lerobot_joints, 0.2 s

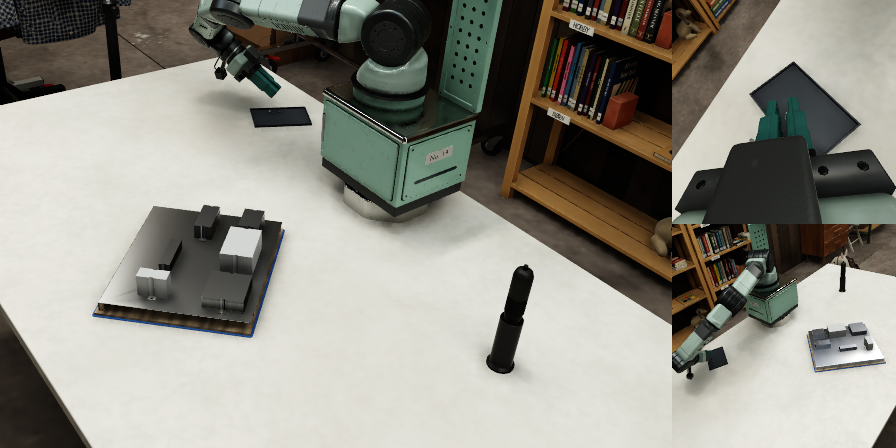R joints 60 89 -50 62 24 93 136, -20 -475 827, -45 68 -58, 84 55 0, 11. Camera 1040 1032 1687, -54 -62 -57, -78 62 7
{"j1.pos": 59.5, "j2.pos": 88.9, "j3.pos": -50.2, "j4.pos": 61.7, "j5.pos": 24.4, "j6.pos": 92.8, "j7.pos": 135.5, "grip.pos": 12}

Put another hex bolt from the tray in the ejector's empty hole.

{"j1.pos": 60.6, "j2.pos": 90.6, "j3.pos": -49.7, "j4.pos": 60.2, "j5.pos": 25.1, "j6.pos": 92.5, "j7.pos": 136.3, "grip.pos": 12}
